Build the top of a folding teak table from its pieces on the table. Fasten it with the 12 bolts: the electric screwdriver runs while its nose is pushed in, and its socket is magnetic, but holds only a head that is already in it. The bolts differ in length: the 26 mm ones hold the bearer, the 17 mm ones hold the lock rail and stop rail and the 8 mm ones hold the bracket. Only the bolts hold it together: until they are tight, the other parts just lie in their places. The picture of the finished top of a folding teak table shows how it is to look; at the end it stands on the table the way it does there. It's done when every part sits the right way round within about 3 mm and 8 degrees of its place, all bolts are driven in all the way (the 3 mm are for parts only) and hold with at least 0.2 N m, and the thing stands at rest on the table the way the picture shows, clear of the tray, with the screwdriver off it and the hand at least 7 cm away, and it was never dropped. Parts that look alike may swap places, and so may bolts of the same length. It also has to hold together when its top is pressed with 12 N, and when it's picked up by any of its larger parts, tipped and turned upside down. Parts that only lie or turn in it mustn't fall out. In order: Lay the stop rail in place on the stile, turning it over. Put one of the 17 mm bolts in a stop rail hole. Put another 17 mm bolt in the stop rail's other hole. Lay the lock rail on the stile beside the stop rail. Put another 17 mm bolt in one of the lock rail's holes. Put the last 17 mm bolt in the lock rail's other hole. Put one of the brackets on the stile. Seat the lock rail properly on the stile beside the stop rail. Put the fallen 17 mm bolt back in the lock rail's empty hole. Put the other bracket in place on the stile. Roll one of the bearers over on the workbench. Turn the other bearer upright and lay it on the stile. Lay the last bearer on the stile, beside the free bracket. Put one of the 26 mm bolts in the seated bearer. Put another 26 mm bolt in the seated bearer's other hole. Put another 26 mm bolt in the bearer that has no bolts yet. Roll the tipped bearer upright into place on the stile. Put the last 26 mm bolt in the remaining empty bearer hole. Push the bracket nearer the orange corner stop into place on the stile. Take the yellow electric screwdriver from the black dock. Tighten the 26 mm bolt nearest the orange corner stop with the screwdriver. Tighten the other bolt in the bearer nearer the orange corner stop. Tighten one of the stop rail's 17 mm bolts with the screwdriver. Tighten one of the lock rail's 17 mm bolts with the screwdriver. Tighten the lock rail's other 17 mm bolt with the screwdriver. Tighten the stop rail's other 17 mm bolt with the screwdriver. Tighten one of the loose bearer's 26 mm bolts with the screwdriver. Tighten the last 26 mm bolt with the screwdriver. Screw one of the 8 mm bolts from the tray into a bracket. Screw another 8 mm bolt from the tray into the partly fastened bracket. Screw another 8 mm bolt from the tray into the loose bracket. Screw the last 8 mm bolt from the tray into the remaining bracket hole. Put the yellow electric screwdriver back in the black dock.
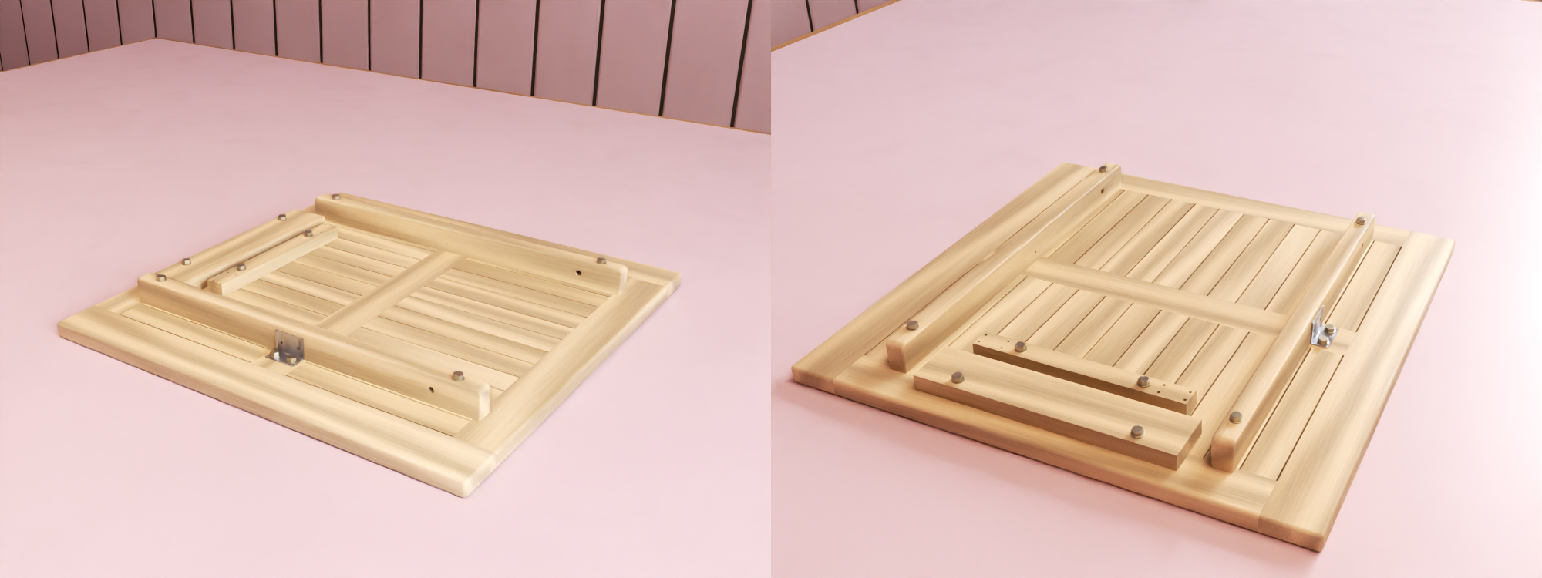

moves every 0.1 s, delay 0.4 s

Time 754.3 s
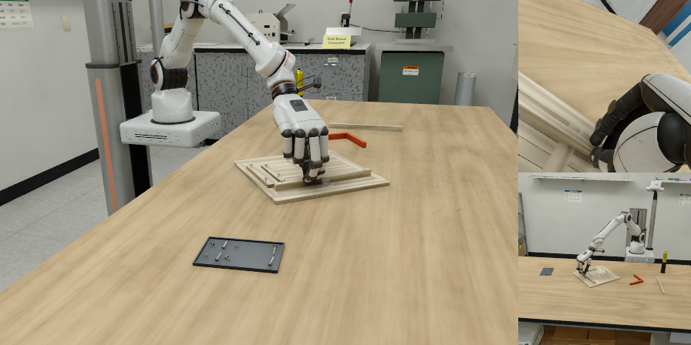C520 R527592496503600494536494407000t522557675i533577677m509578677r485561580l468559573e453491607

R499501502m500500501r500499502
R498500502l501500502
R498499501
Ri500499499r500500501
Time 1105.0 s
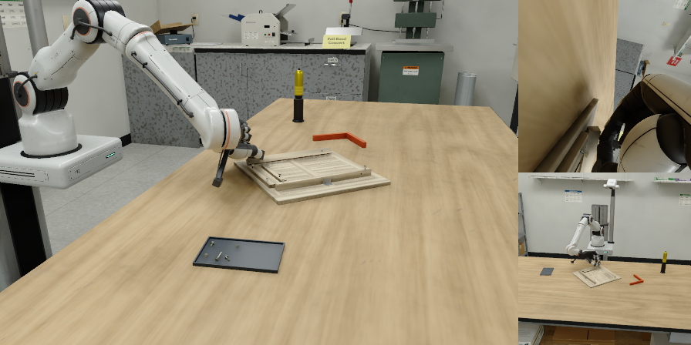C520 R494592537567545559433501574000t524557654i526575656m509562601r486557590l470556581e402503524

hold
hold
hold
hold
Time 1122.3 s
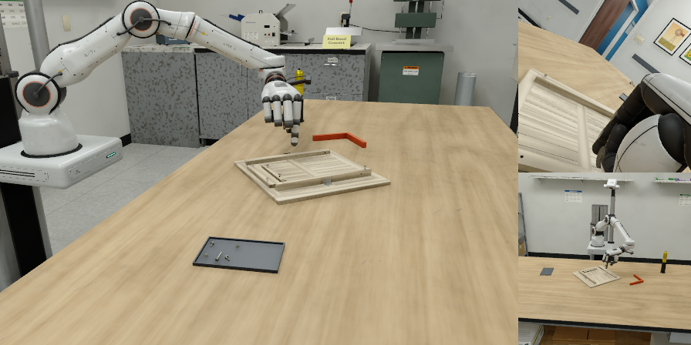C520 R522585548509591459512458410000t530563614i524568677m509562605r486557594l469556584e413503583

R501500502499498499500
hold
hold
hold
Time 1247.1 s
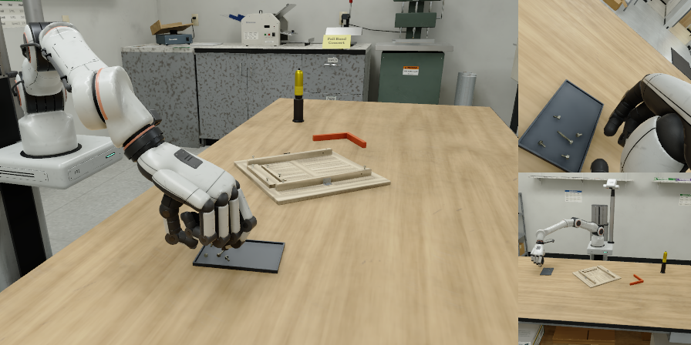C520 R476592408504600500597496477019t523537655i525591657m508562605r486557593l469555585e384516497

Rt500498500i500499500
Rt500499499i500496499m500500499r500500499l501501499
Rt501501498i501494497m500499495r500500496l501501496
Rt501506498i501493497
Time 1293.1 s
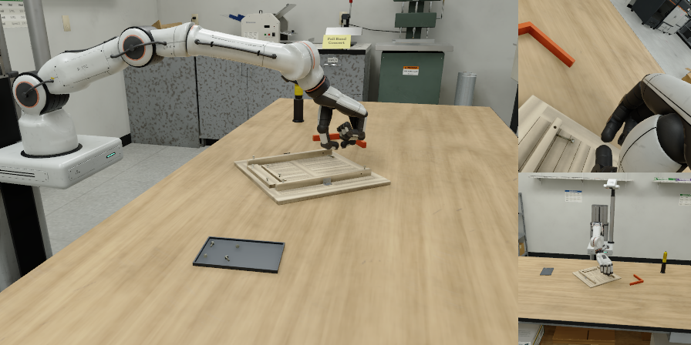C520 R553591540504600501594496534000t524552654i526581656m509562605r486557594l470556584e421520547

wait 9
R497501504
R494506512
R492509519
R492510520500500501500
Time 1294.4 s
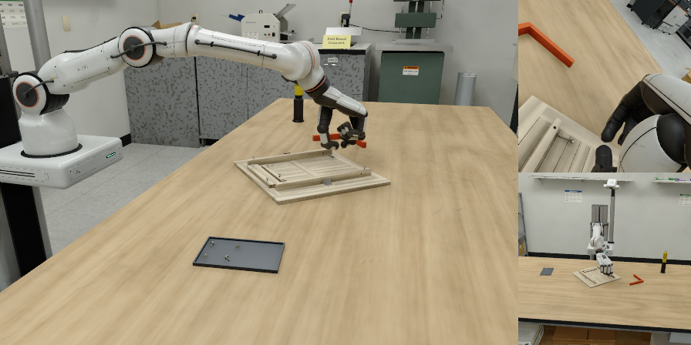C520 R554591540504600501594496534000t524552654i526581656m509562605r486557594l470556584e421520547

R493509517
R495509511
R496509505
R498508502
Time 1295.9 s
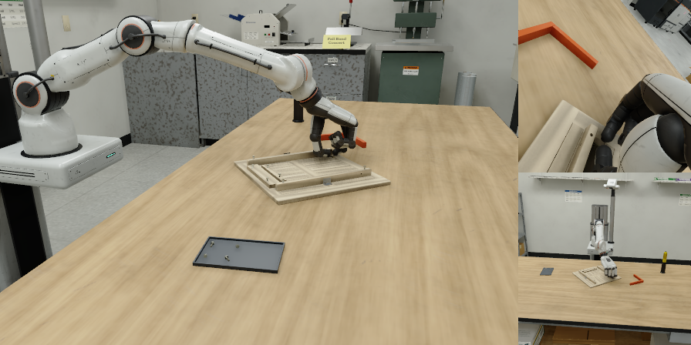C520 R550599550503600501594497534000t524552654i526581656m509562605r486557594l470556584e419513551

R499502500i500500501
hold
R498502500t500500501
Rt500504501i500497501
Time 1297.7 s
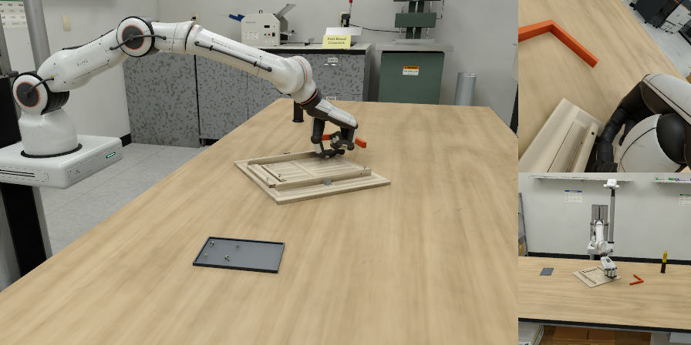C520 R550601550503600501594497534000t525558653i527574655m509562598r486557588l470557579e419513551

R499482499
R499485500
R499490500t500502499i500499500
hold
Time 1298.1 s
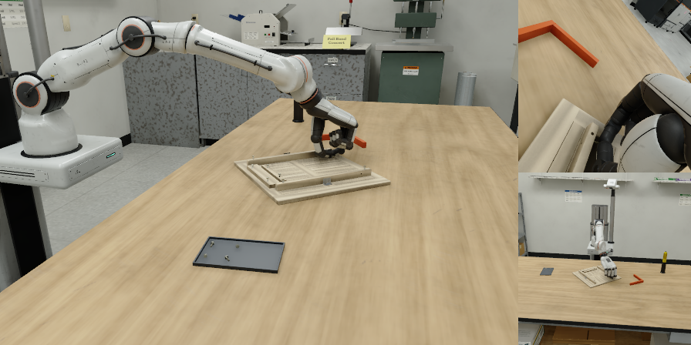C520 R550600550503600501594497534000t525559654i527574656m509562594r486559584l470558576e419513551

hold
hold
hold
hold
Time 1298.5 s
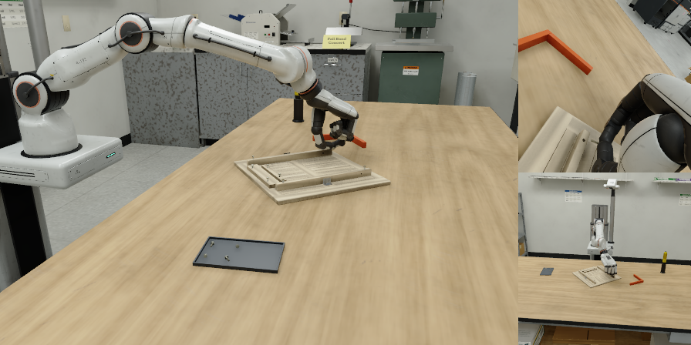C520 R550594550503600501594497534000t525559654i527573656m509563594r486560583l470558576e418511551

hold
hold
hold
hold
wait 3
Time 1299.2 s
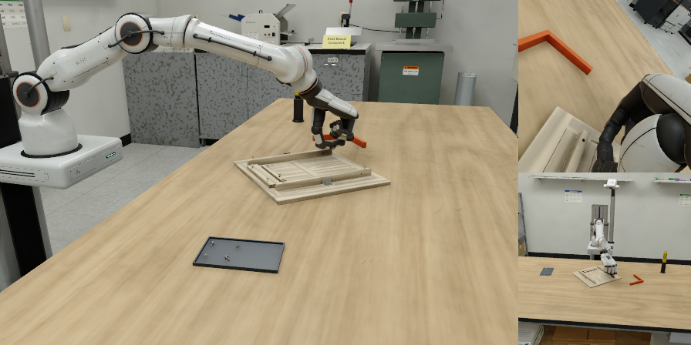C520 R550594550503600501594497534000t524559654i527573656m509563594r486560583l470558576e418511551

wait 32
R499493500
R499480500
R499468499
R499464499
R499470500
R499484500
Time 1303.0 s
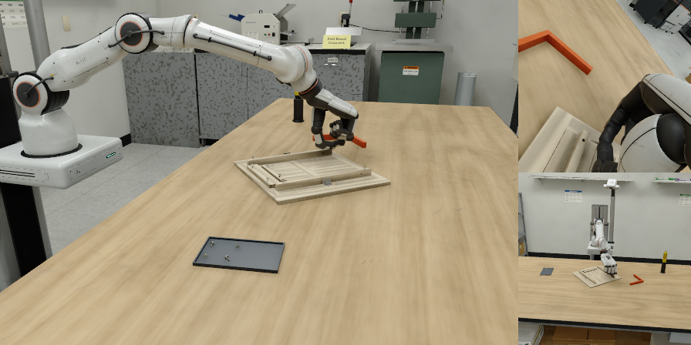C520 R550593550503600501594497534000t524559654i527573656m509563594r486560583l470558576e418511551

hold
hold
hold
hold
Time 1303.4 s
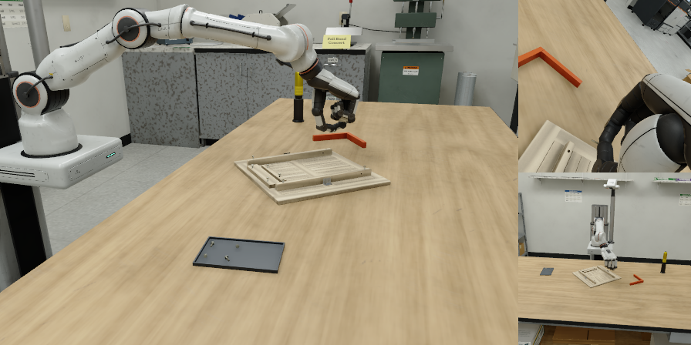C520 R550580550503600501594496534000t524559654i527573656m509563594r486560583l470558576e417508552

hold
B505497500
B514490500
B525481500
B535474500
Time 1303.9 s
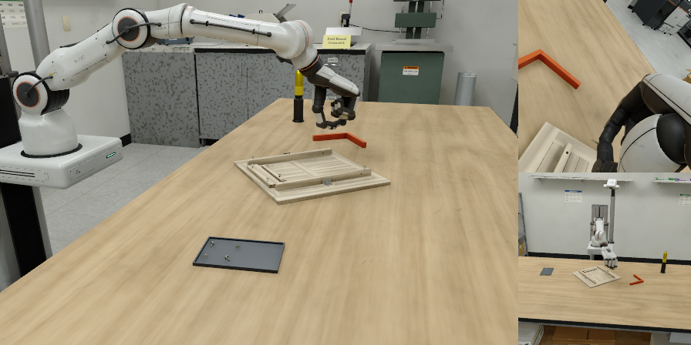C520 R550579550503600501594497534000t524559654i527573656m509563594r486560583l470558576e417508552

B543469501
B548466501
B548465500
B547466500
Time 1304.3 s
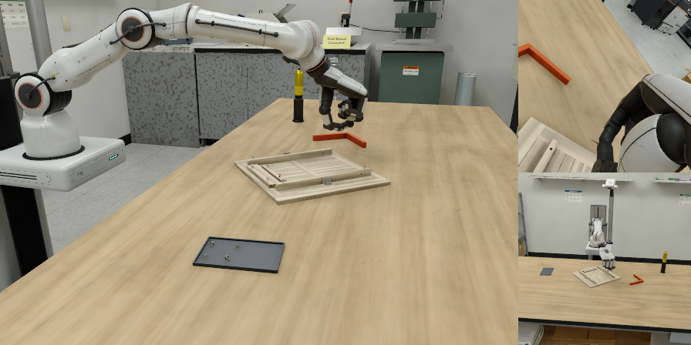C520 R554579544503600501594497534000t524559654i527573656m509563594r486560583l470558576e421509546

B543469500
B536474500
B527481500
B515489500
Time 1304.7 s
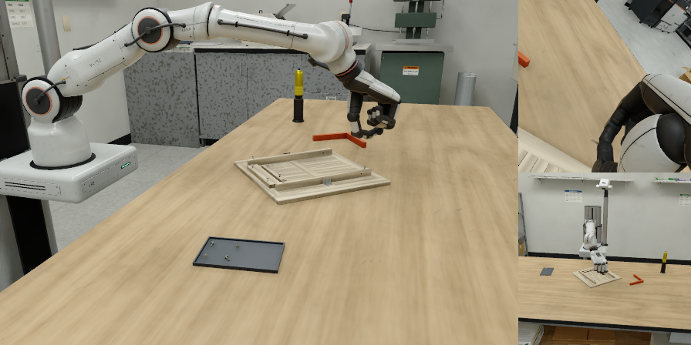C520 R571579522503600501594497534000t524559654i527573656m509563594r486560583l470558576e436509526

hold
R498498501
hold
hold
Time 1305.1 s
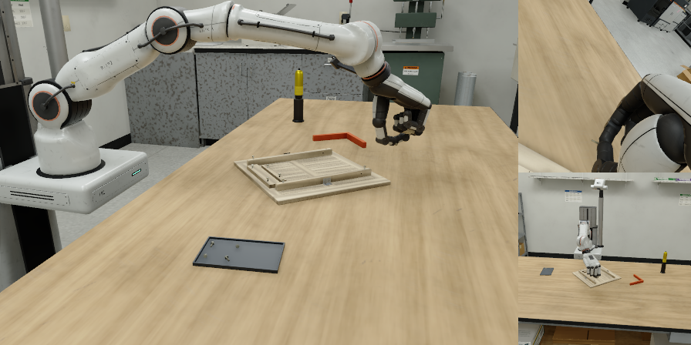C520 R582579508503600502594497534000t524559654i527573656m509563594r486560583l470558576e448508511

hold
hold
hold
hold
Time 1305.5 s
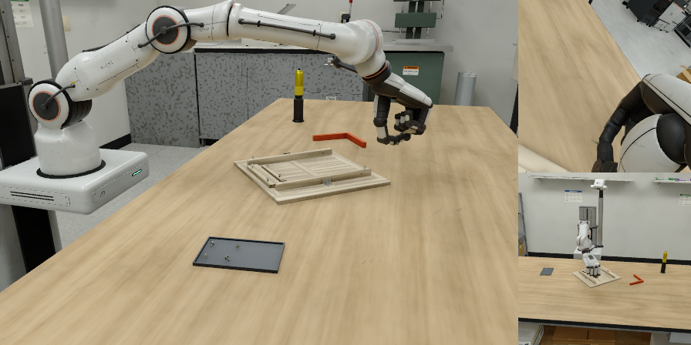C520 R581579508503600501594497534000t524559654i527573656m509563594r486560583l470558576e448508509

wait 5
R498499501501501500500
R498499503503503501500m500500501r500499501l500500501
R497499506505505503500m500500502
R496499509508507504500r500499502
R494499511510509505500m500500502l500499501
R494499513511511505500
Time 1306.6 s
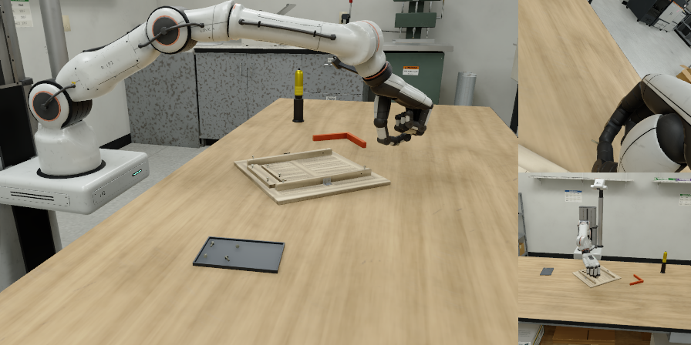C520 R581579508503600502594497534000t524559654i527573656m509563594r486560583l470558576e448508509

R494499514512512506500t500501499r500500501l500500501
R493499513512512507500m500500501l500500501
R494498513512512507500
R494498513512512506500r500500501
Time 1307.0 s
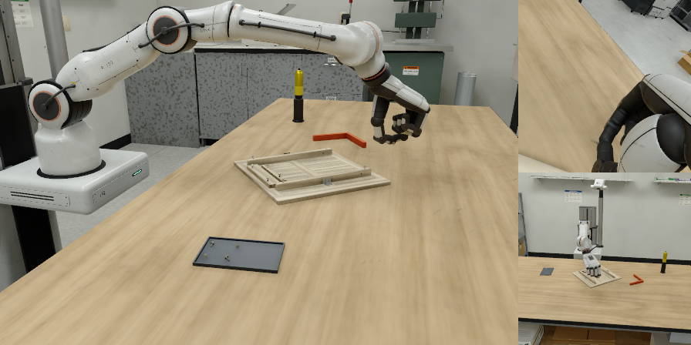C520 R580579512498599513597499523000t524559654i527573656m509563596r486559585l470557577e448508510

R494498512512511506500
R494497512512512507500
R495497512511512508500m500500501
R496497512511511508500
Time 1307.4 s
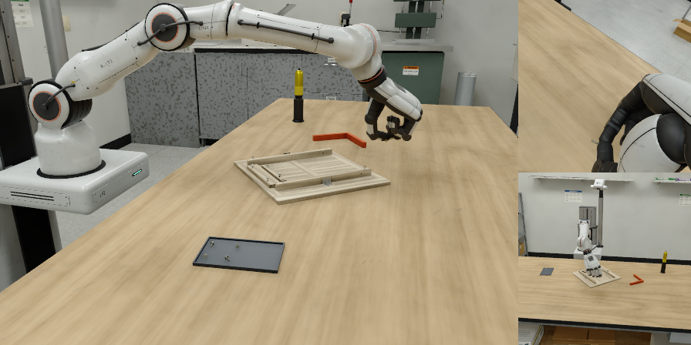C520 R577579519492595532600506505000t524558654i527573656m509562597r486559586l470557578e448507510

R496497511511511508500
R495497510511512508500
R496496510511512507500
R496496510511512508500l500500501
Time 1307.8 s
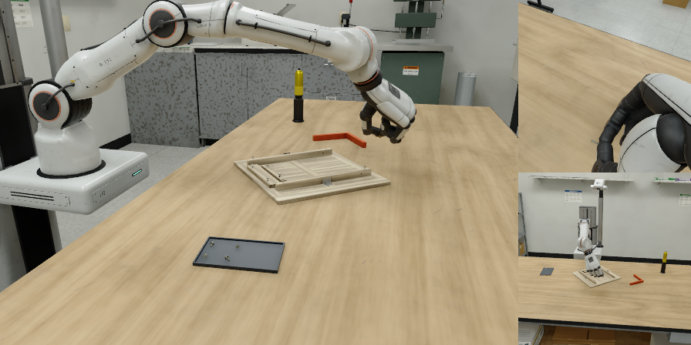C520 R575578526491586550598517489000t524558654i527573656m509562597r486559587l470557578e447505511

R496497510511512509500
R496496509510511508500
R496496508510511508500
R497496508510512509500
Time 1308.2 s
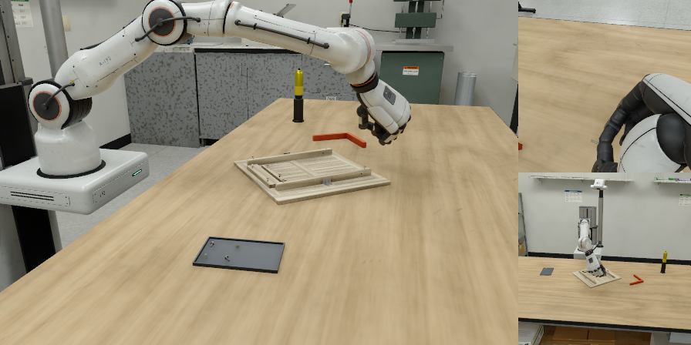C520 R574576532492575565592531476000t524558654i527573656m509562598r486559587l470557578e446504511

R497497508511512509500
R497497508510511509500
R496497507510511509500
R496496507510511509500
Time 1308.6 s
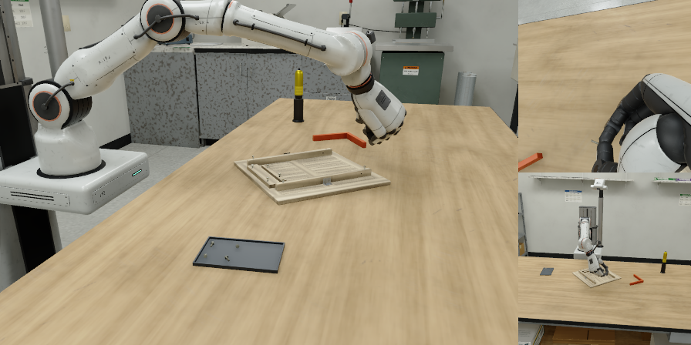C520 R573575537496563578581547466000t524558654i527573656m509562598r486559587l470557579e445502512

R497497506510511510500
R497497506510511510500
R497498506509512510500
R497498506509511510500
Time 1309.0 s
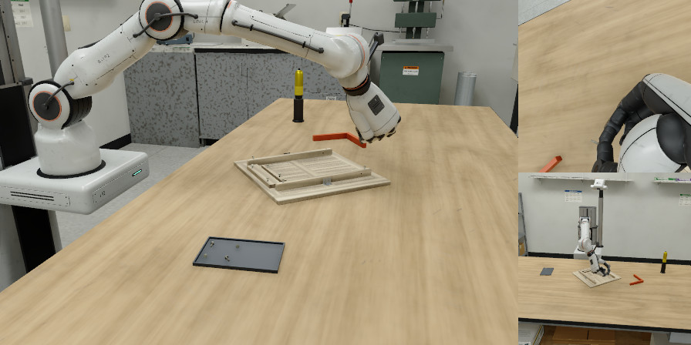C520 R573573541502551586569562462000t524558654i527573656m509562598r486559587l470557579e444501512

R497498505509511510500
R497499505509511510500
R497498505510511510500
R496498504509511511500
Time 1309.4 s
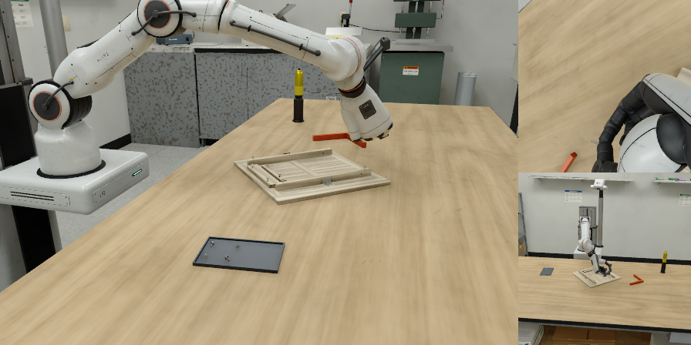C520 R572572544513537592549578461000t524558654i527573656m509562598r486559587l470557579e443499513

R496499503509511511500
R496499504509511510500
R496500504509510511500
R496500503509510511500
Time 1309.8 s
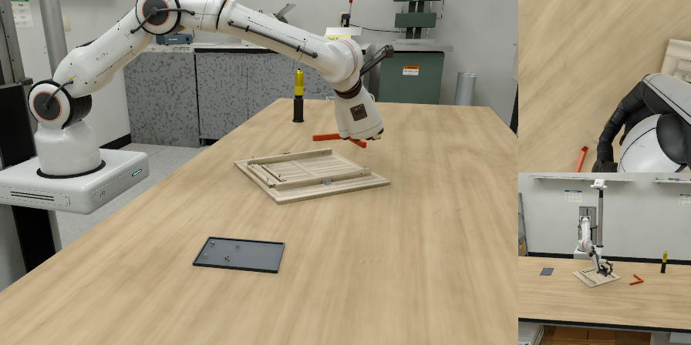C520 R572571547525526593529590467000t524558654i527573656m509562598r486559587l470557579e443498513

R496500503508511511500
R495500503508510511500
R495501503508510512500
R495501502509510512500
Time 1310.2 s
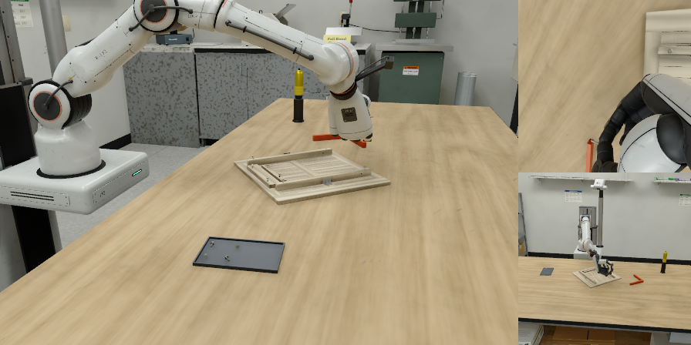C520 R572570549537519591509597477000t524558654i527573656m509562598r486559587l470557579e442497514

R494500503509510512500
R494501502508510512500
R494501503508510512500
R494502503508510512500
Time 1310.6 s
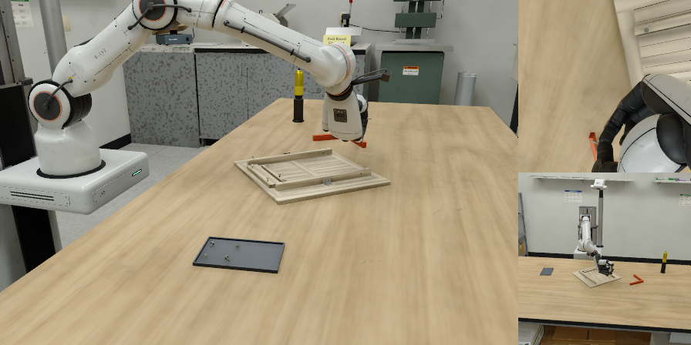C520 R571571550550515586488599489000t524558654i527573656m509562598r486559587l470557579e441496514

R493502503508510512500
R493502503508510512500
R493502503508510512500
R492503503507510513500
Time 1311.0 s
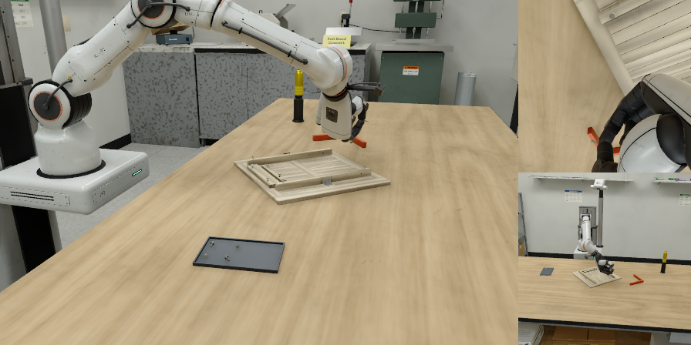C520 R569572551561514578470595506000t524558654i527573656m509562598r486559587l470557579e440495515

R492502503507509513500
R491502503508509513500
R491502503508509513500
R491502503507509512500
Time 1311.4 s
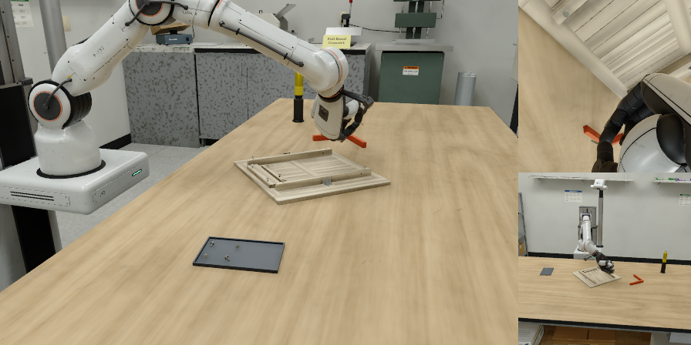C520 R567573552570518569455586524000t524558654i527573656m509562598r486559587l470557579e439493515

R491503503507509513500
R491503504508509513500
R490501504508509513500
R489502504507509513500
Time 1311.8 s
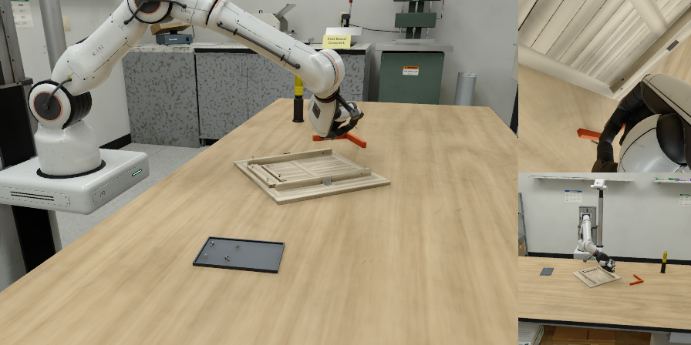C520 R565575553575524562445574538000t524558654i527573656m509562598r486559587l470557579e438492515

R489502504507509514500
R489502504507509514500
R489502505507509514500
R489501505508508514500
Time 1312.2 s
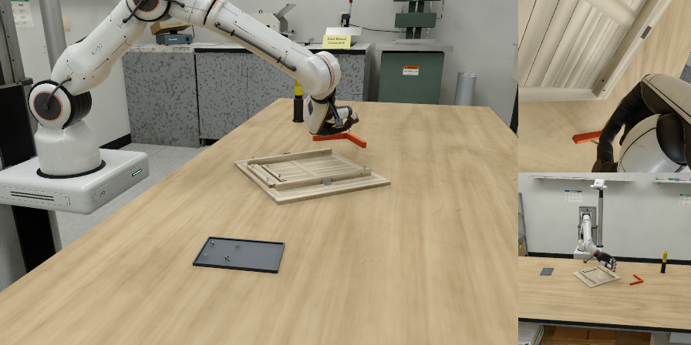C520 R561577554578534553438554557000t524558654i527573656m509562598r486559587l470557579e437491516

R489501505507508514500
R488501505507508514500
R489500505507507512500
R491500503506506510500
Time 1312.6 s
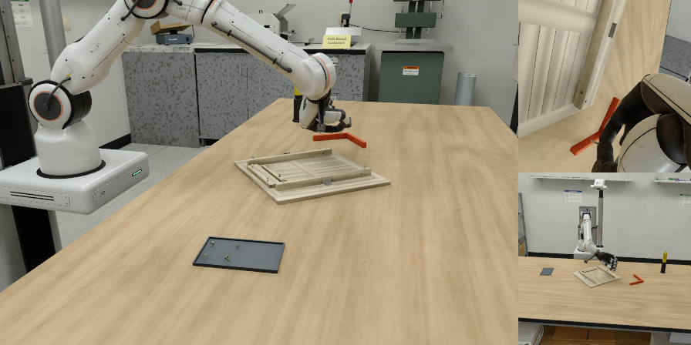C520 R556579556577545545438534571000t524558654i527573656m509562598r486559587l470557579e436490517

R492500502504505508500
R495499502503503505500
R497498501501501503500
R498499500500500501500
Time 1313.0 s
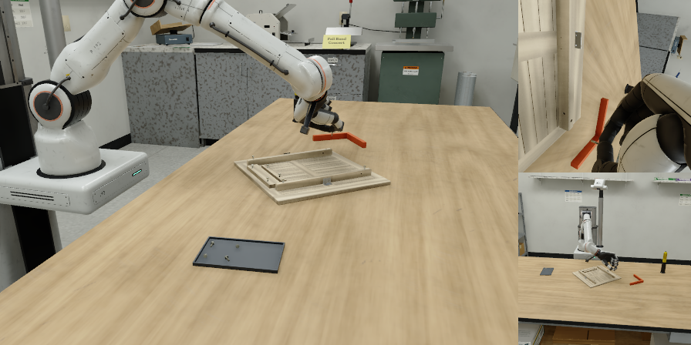C520 R552581558572555542442515580000t524558654i527573656m509562598r486559587l470557579e435489517

hold
hold
hold
hold
